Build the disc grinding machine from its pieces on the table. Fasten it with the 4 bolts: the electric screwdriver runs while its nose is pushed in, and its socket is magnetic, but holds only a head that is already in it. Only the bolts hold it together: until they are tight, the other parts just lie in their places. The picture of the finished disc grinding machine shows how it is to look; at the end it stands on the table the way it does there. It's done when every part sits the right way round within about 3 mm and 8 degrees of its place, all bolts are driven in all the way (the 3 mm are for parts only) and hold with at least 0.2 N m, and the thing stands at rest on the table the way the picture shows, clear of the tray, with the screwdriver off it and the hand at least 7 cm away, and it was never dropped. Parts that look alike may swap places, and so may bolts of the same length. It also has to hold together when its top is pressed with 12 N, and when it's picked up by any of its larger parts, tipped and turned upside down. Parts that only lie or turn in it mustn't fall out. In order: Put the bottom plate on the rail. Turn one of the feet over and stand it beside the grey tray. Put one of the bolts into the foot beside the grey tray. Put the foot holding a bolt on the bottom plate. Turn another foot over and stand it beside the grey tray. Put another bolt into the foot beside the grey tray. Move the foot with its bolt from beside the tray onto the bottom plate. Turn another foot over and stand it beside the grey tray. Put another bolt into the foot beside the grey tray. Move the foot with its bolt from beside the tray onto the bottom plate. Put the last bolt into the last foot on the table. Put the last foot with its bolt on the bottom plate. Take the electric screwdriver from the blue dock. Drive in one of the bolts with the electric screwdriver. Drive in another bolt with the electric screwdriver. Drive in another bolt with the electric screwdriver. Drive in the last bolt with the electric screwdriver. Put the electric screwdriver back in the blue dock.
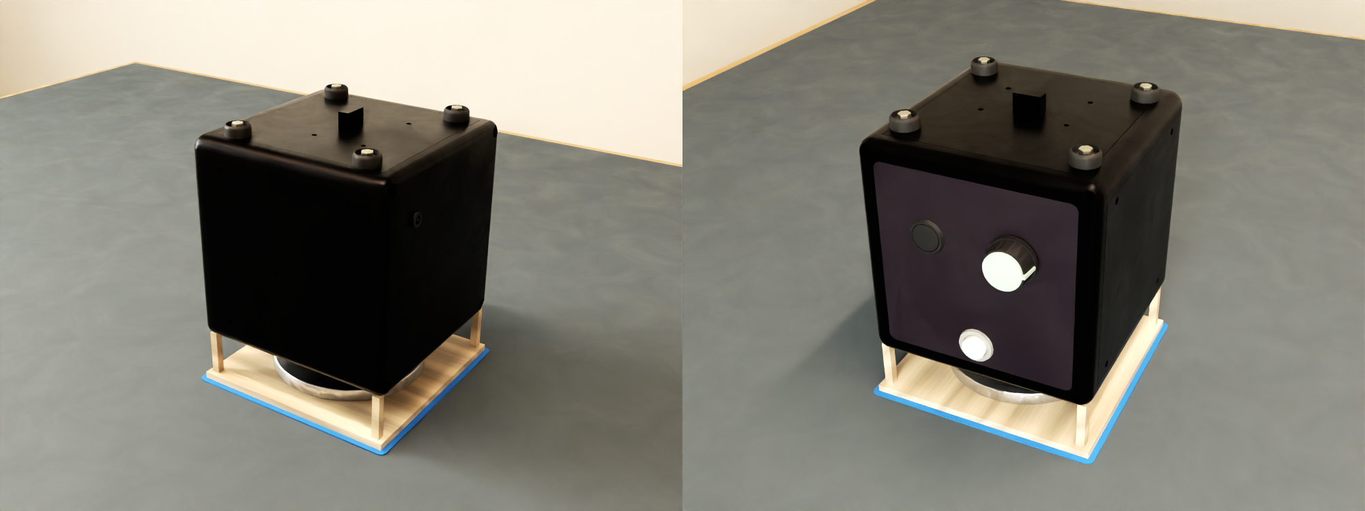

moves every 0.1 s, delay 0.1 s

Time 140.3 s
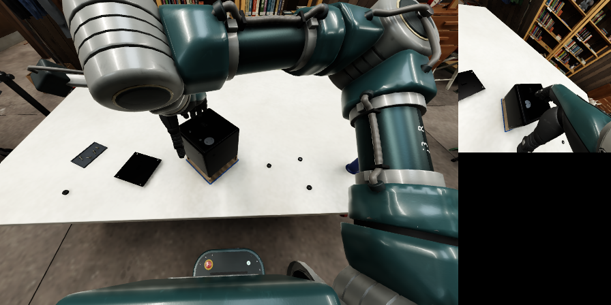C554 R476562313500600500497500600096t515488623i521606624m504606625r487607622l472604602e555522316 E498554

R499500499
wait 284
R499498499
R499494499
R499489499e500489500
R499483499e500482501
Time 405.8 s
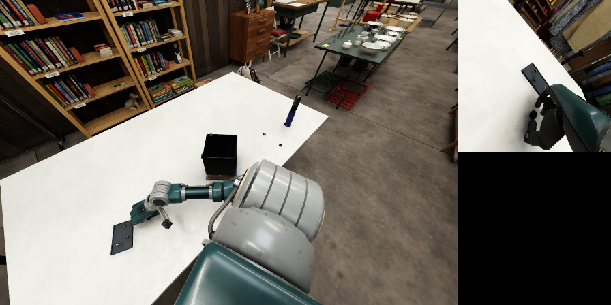C552 R412676299482597519413494451016t517525606i517569608m506543574r490540566l478539560e522629308 E436552

R500500498516501509500
R500500498517501510500
R501501498517501510500
R502500497517502509500
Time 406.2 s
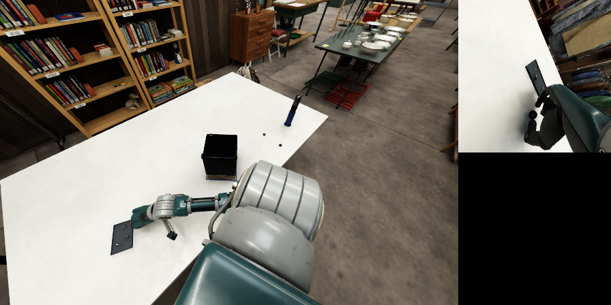C552 R412676300470586541413493451016t517525606i517569608m506543574r490540566l478539560e528632299 E436552

R502500497517502509500
R501501497517501509500
R501501498515501508500
R501500498511501506500
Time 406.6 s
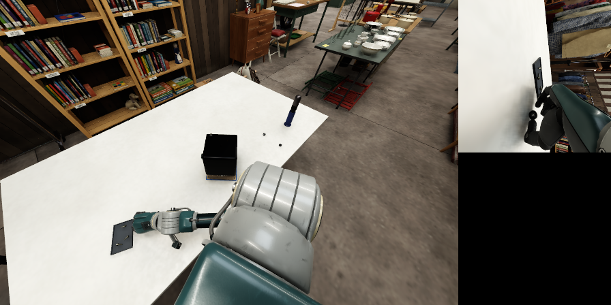C552 R412675300461569561413493451016t517525606i517569608m506543574r490540566l478539560e533635286 E436552

R501500499508501505500
R501501499505500503500
R500500499503500501500
hold
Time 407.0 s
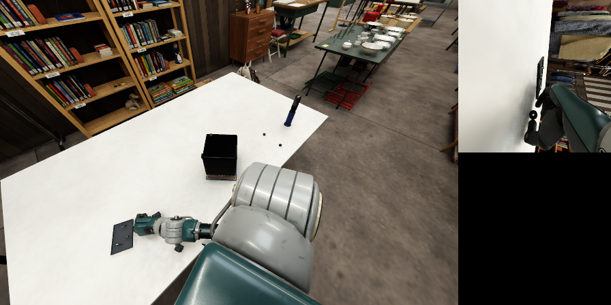C552 R412675300457558569413493451016t517525606i517569608m506543574r490540566l478539560e534636276 E436552

hold
Rt500501500i500498500
Rt500505500i500495500
hold
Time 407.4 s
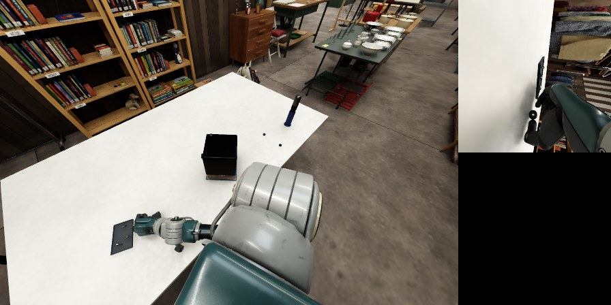C552 R412675300457557570413494451015t517525606i517568608m506543574r490540566l478539560e534636276 E436552

Ri500495500
Ri500495500
Rt500501500i500495500
Rt500502501i500495500
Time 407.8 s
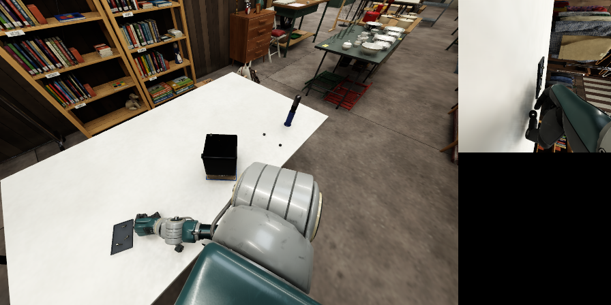C552 R412675300457557570413494451007t517530606i518562608m506543574r490540566l478539560e534636276 E436552

Rt500503501i500495500
Ri500495500
Rt500501499i500498499r500500499l501500499
Rt501501498m500501498r500501498l501500498
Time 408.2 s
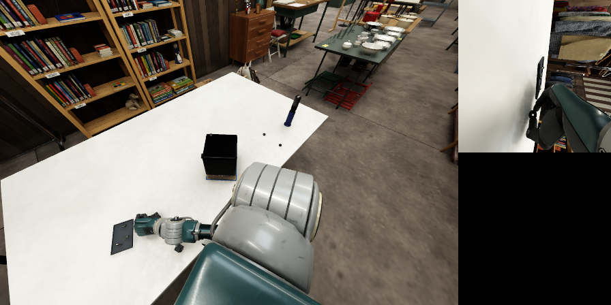C552 R412675300457557570413494451004t517531607i518559609m506543574r490540566l478539560e534636276 E436552

Rm500500498r500500497l500500497
Rm500500497
Rm500500498r499500498
Rl500500499
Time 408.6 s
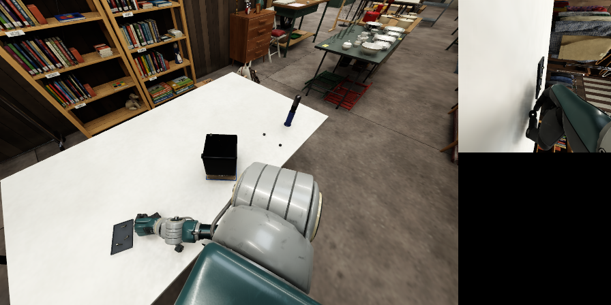C552 R412675300457557570413494451005t518531606i518559608m506543571r491540563l479539557e534636276 E436552

R500498499496500498500
R500495499492499496500
R500494500488499493500
R500494500485499491500
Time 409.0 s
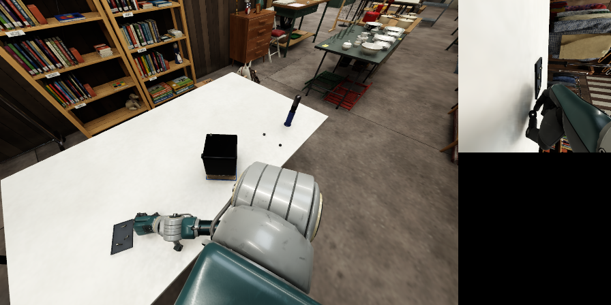C552 R412674300459564565413493451005t518531606i518559608m506544570r490540562l478539556e534635281 E436552

R499496500483499490500
R499498500483498490500
R499499501483498491500
R500499501483499491500t499500500
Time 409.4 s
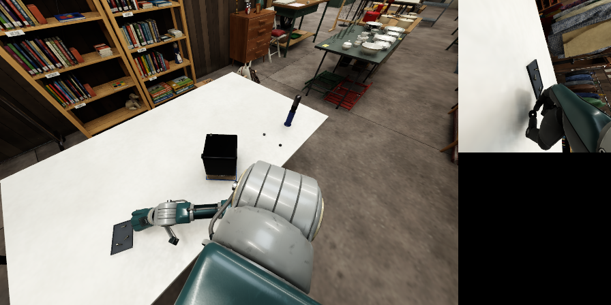C552 R412674299467581549413494451005t518531606i518559608m506544570r490540562l478539556e530633296 E436552

R500499501484499490500e486492522
R499499500484499490500
R499499500483499490500t500502499i501498499
R499500501483499490500
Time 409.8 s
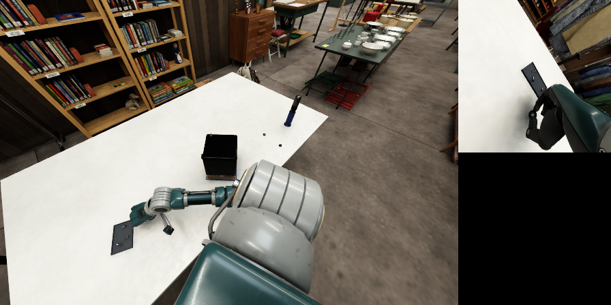C552 R412674299479594527413494451005t517531607i518558608m506544570r490540562l478539556e524630306 E436552

R499500501483499491500
R499500501483499491500
R499500500484499491500
R499500500484498490500
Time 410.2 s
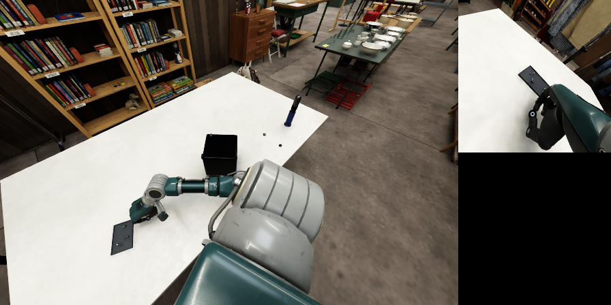C552 R412675299494600500413494451004t518532606i519559608m506544570r490540562l478539556e518627312 E436552

R500500500483498490500
R500500501483499490500i500497499
R500501500484499491500
R499501500484499491500
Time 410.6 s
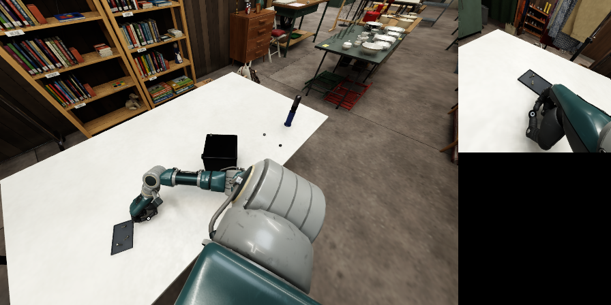C552 R413675298508597475413495450004t518532606i519559608m506544570r490540562l478539556e510625315 E436552

R499502500484499490500
R500503500484499490500
R500504500487500492500
R500504500491500495500
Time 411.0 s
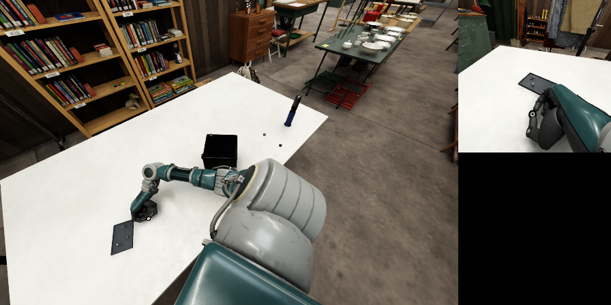C552 R413676298521586454413495450004t518532606i518559608m506544570r490540562l478539556e501624315 E436552

R500504499495500497500
R501505499
hold
Ri500498499
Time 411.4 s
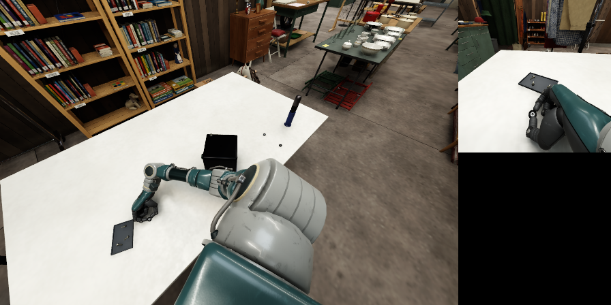C552 R413678298525582448413495451004t518532606i518559608m506544570r490540562l478539556e497623314 E436552

Rt500501500i500499500
Rt500499500i500501500
hold
Rt500497500i500502499
Rt500497500i500503500
Rt499495500i499507500m500500501r500500501l500500501
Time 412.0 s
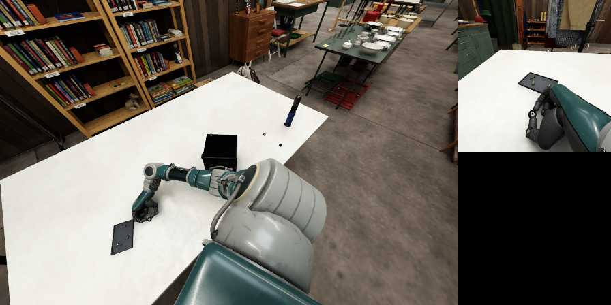C552 R413678298525582448413495451005t518531606i518560609m506544570r490540562l478539556e497623314 E436552

Rt499495500i499507500m500500502r500500502l500500502
Rm500500503
Rm500500503r500500502
Rr500500502l501500501
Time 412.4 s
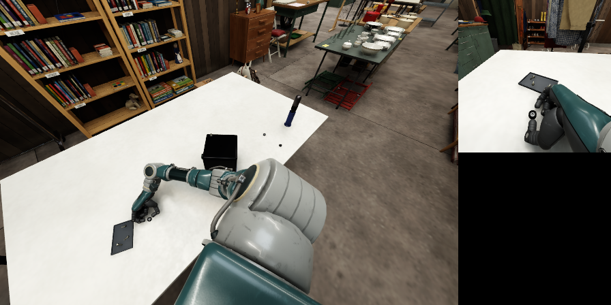C552 R413678298524582448413495451015t517525606i517567608m506544572r490540564l478539558e497623314 E436552

Rt500499500
hold
R502495499l500500501
R504488500
R505487501t500501500
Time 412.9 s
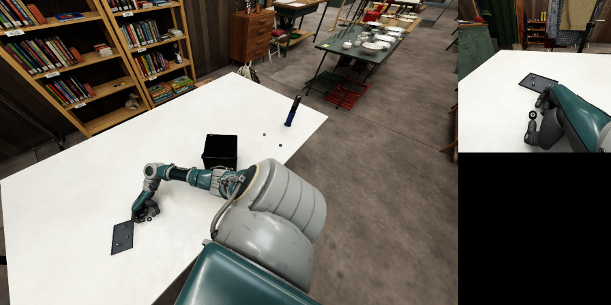C552 R414677298525582448413495451016t517524606i517568608m506544574r490540566l479539559e498623314 E436552

R505490502t500502500
hold
R501498499
hold
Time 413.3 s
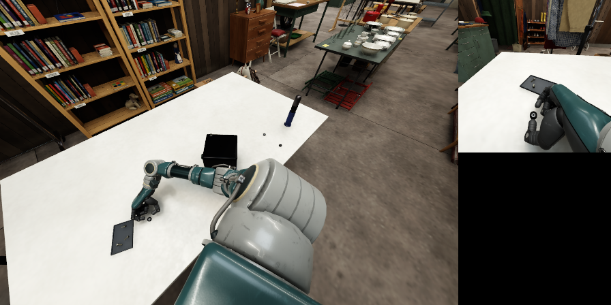C552 R415673299524582448413495451014t517526606i517568608m506544574r490540566l478539560e500623315 E436552

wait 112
Rt500501500i500498499
R501493499500501500500t500504500i500495499
R501484499501504501500i500495500
R501471499503508502500t500504500i500495500
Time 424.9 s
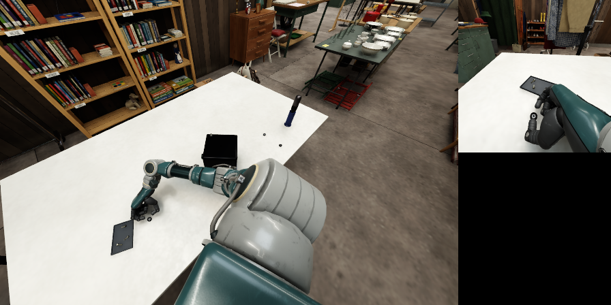C552 R415671299524582448412495452011t517528606i518565607m506544574r490540566l478539560e501623316 E436552

R501460499504511502500i500496500
R500452498505513502500t500502500
R500448498505514502500t500502500i500498500
R499446498505514502500t500503500e513496508
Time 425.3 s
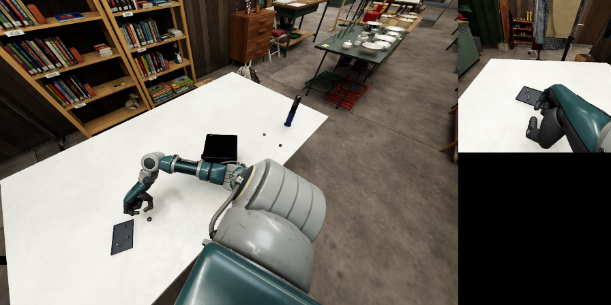C552 R414654299513586451406495467005t517531606i518561608m506544574r490540566l478539560e509622318 E436552

R499446497505514502500t500500499i500498499m500500499r500500499l501500499
R498446495506515501500t500500499i500498499m500500498r500500498l501500498
R496447493506516501500m500500497r500500497l500500497
R493449489506517501500i500499500l500500498
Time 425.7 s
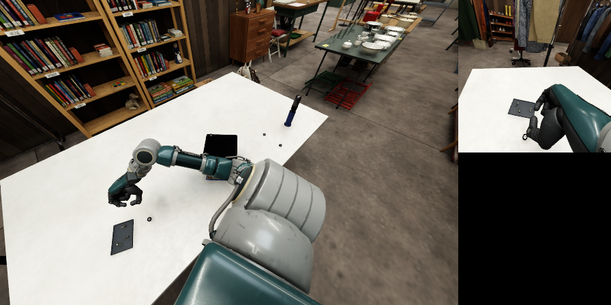C552 R413631298500590457401494488003t517533606i518559607m507544572r490540565l479539558e513620322 E436552

R491452484507517500500m500500498r500501498e474497500
R485462476507517499500l500500499
R478476468507518499500
R477500466507518499500t500501500
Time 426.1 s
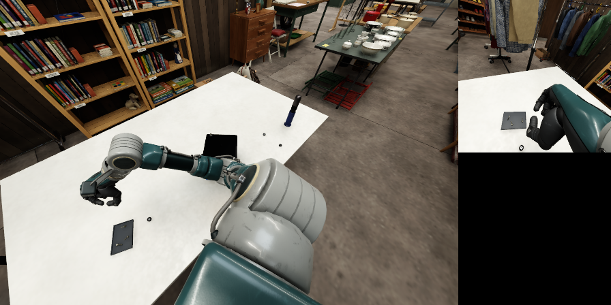C552 R407614291491594467401494512003t517533605i518558607m507544570r490541563l478539557e503619322 E436552

R480521469507518499500
R486538477507518498500t500501501i500501501m500500502r500500502l500500502
R492547484507517498500t500501501
R496552490507516498500m500500502r500500502
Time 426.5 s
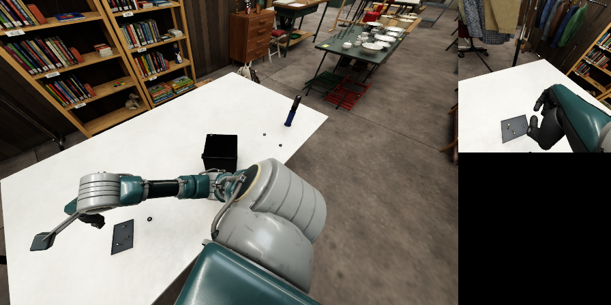C552 R400624280486597480407494537002t517534606i518559608m507543571r490541563l478539557e493623312 E436552

R498554494506515498500m500500502r500500502l501500502
R500554497506515497500m500500502
R501554498506515497500r500499501
R501551498505514497500e505508481
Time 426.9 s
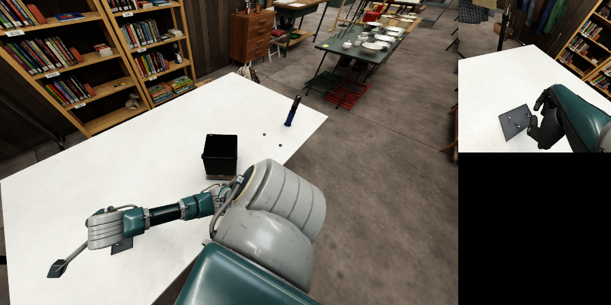C552 R399647279487599491418494557002t517534606i518559608m507543573r490541566l479539559e497629301 E436552

R500547497504513497500
R500539498504511497500
R500532498504509498500
R500522498503506499500
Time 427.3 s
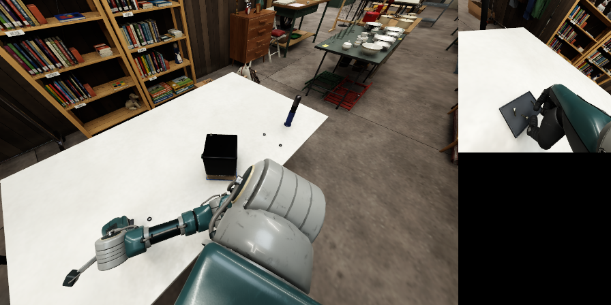C552 R399666279491600499429494570002t517534606i518559608m507543574r490540566l479539560e498632293 E436552

R500514498501504499500
R501507499
hold
hold
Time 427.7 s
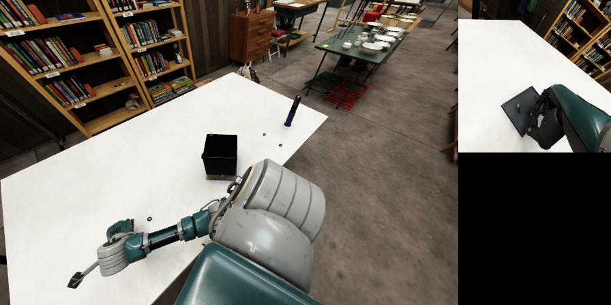C552 R399671279492600501432494573002t517534606i518559608m507543574r490540566l479539560e498633290 E436552

hold
hold
hold
hold
hold
hold
hold
hold
hold
hold
R500500499
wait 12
R499502500501500499500
R495507501503500498500
R493510502503500498500
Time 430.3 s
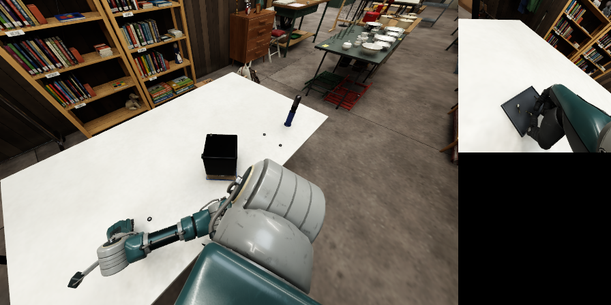C552 R399671279492600501432494573002t517534606i518559608m507543574r490540566l479539560e498633290 E436552

R494509501502500498500
R497508501502500498500
R499507500
R500506499
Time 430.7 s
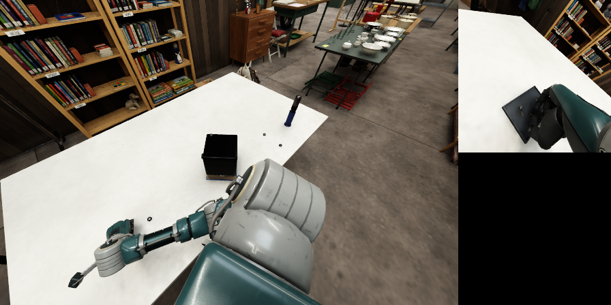C552 R397676280496600505432493573002t517534606i518559608m507543574r490540566l479539560e494632288 E436552

R501504498
R501503499e500499504
hold
hold
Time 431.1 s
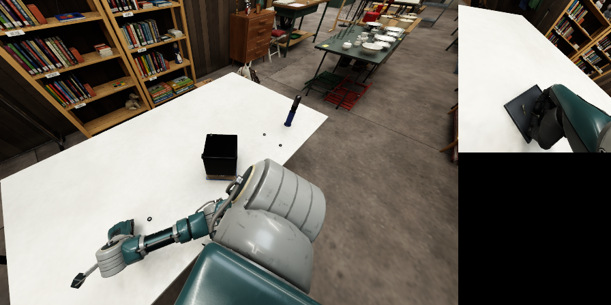C552 R396678280496600505432493573001t517535606i518559608m507543574r490540566l479539560e494632289 E436552

hold
Rt500504501i500495500
hold
Rt500504500i500495500
Ri501495500
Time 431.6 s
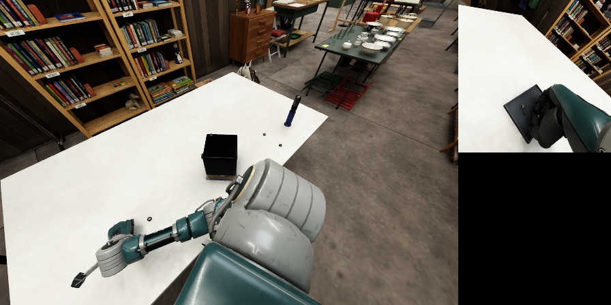C552 R396678280496600505432493573000t517537606i519556608m507543574r490540566l479539560e494632289 E436552

hold
Rt500498500i500499500
R501498498t501501499i500499499m500500499r500500499l500500499
R501494498m500500497r500500497l500500497
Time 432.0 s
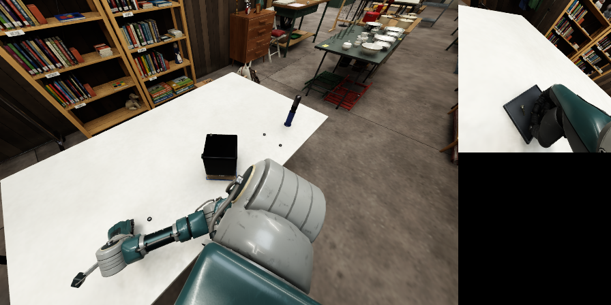C552 R396678280496600505432493573000t517538606i519553608m507543574r490540566l479539560e494632289 E436552

R500489499t500503499i500498499
R500488499m500500497r500500497
R500490499m500500497r500501498l500501498
R501494500r500501498
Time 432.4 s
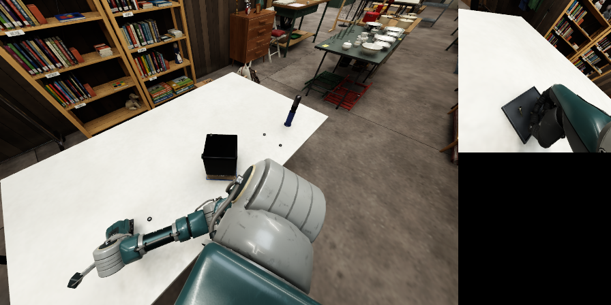C552 R396674280496600505432493573000t518539606i519553608m507543571r490540563l479539557e494632289 E436552

R500496500i500497498
R500498499
hold
hold
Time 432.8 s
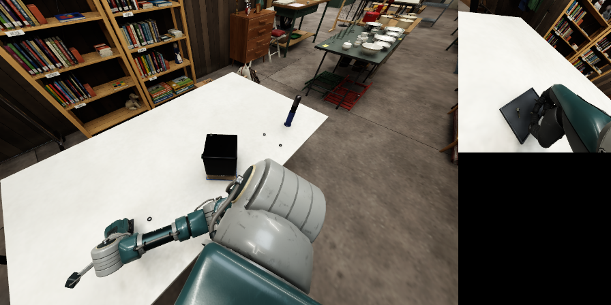C552 R397672280496600505432493573000t517539606i519552608m507544569r490541561l478540555e494632290 E436552

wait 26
R502500499
R509499497500498500500
R517499495500495500500
R523499494500494500500
R525501494500494500500
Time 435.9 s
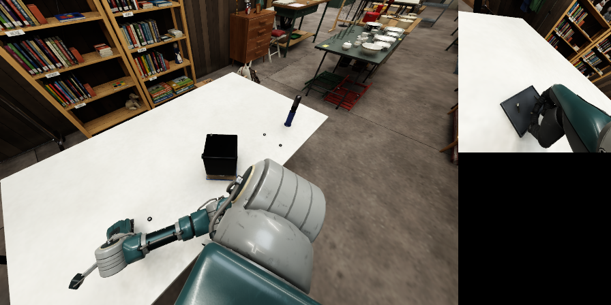C552 R400672280496600505430493571000t517539606i519552608m507544569r490541561l478540555e497633291 E436552

R526502493500494500500
R526503493500494500500e524500512
R525504493500493500500
R524505494500493500500
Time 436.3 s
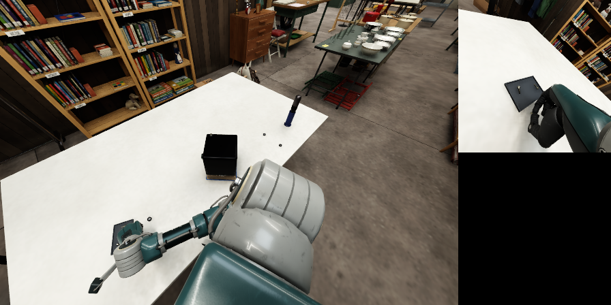C552 R409673277495600505424493565000t517539606i519552608m507544569r490541561l478540555e508634295 E436552

R518507495500495500500i500498499
R511509496500496500500
R504509498
R501508499
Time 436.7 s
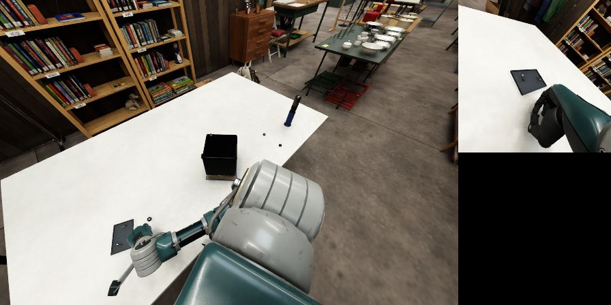C552 R418676275494600504419493558000t517539606i519552608m507544569r490541561l478540555e515633298 E436552

R500504499
hold
Rt500501500i500499500
Rt500499500i500501500
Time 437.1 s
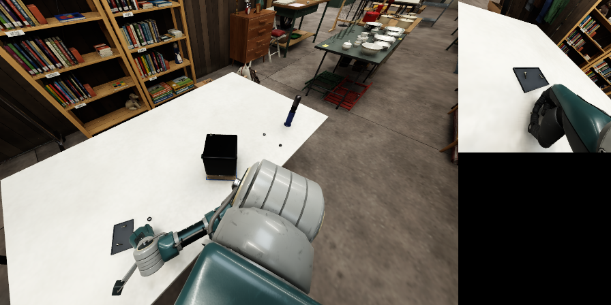C552 R418678275494600504418493557000t517539606i519552608m507544569r490541561l478540555e516633298 E436552

hold
Rt500497500i500502500
Rt500495500i499507500m500500501r500500501l500500501
R500500499t500495500i499508500m500500502r500500502l500500502
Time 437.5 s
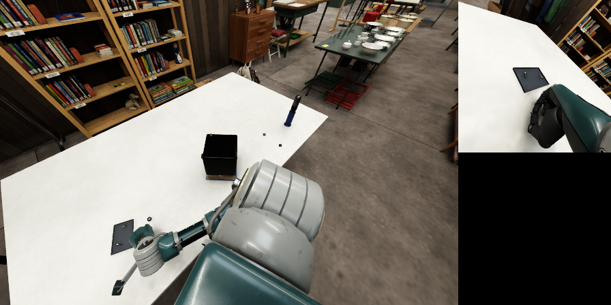C552 R418678275494600504418493557000t517537606i519553608m507544569r490541561l478540555e516633298 E436552

Rt500497500
Rm500500502r500500502l500500502
Rm499500504r500500502
R501499499500499500500r500500502
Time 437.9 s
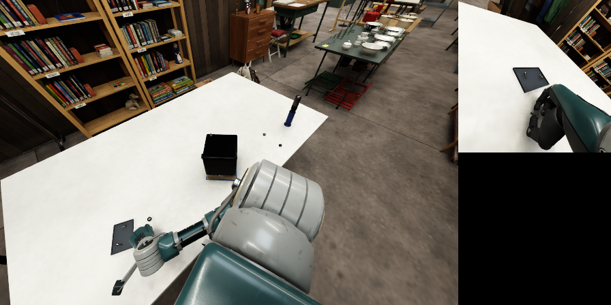C552 R418678275494600504418493557004t517533606i518561608m507543571r490541563l478540557e516633298 E436552

R500494499500496500500r500500502
R500489499500492500500l501499501
R500491499500487500500
R500496499500483500500
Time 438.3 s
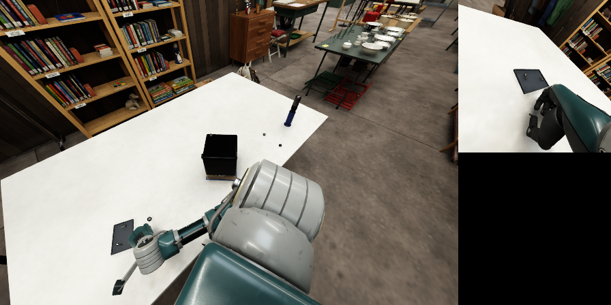C552 R418676275494600504415493552004t517533606i518562608m506543574r490541565l478540558e516632300 E436552

R499498500500481500500l500499501
R499498500499481500500e500487528
R499499499499480500500
R500499499499480501500
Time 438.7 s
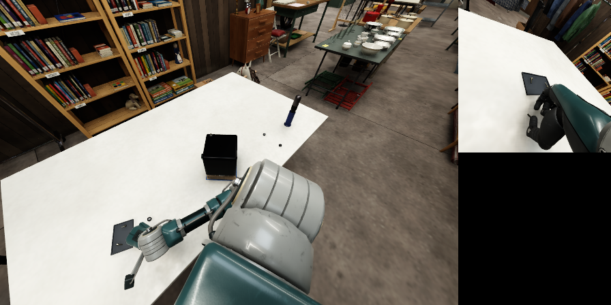C552 R418675275494600502405493532004t517533606i518562608m506543574r490541566l479539559e516628310 E436552

R500499499499481501500
R500499499500481500500
R499499499500481500500
R499499499499481500500
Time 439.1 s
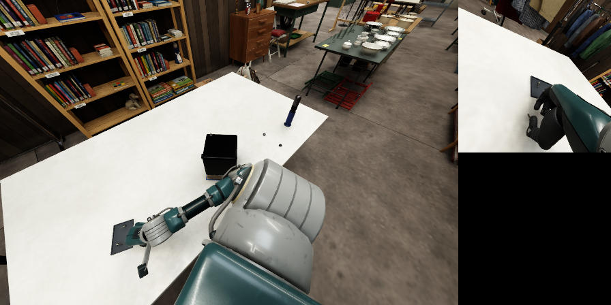C552 R417674275493600500400493500004t517533606i518562608m506543574r490541566l478539560e515622320 E436552

R499499499499481500500
R499499500500480500500
R500498499500480500500
R500499499499481500500
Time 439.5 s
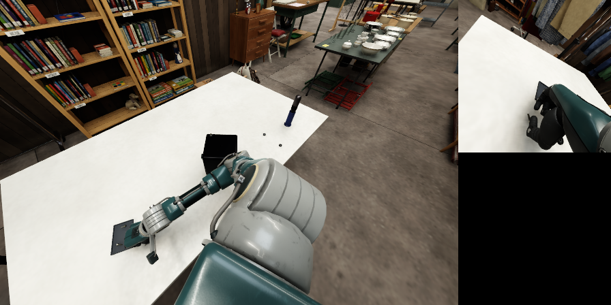C552 R417674275493600497404493472004t517533606i518562608m506543574r490541566l478539560e511615328 E436552

R500499499499481500500
R499499499499481499500
R499499499500481499500
R499499499500481500500
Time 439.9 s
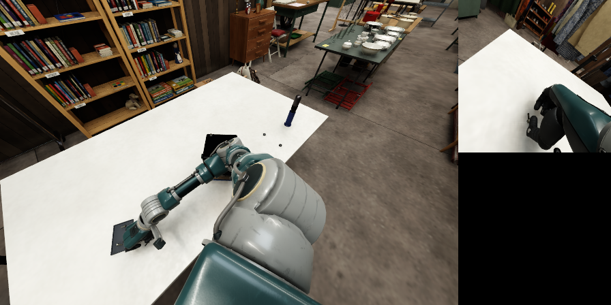C552 R417674275495600495416493446004t517533606i518562608m506543574r490541566l478539560e504607335 E436552

R500498499499481500500
R500498499499480500500
R500499498500480499500
R500499497500480499500
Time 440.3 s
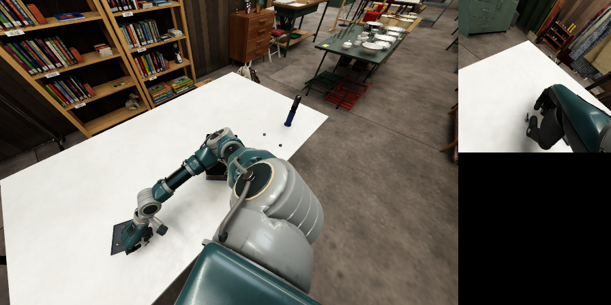C552 R416674275496600493434493425004t517533606i518562608m506543574r490541566l478539560e497599339 E436552

R500499498500481499500
R500498498500481500500
R500499498500480500500
R500499498500480500500e484499493
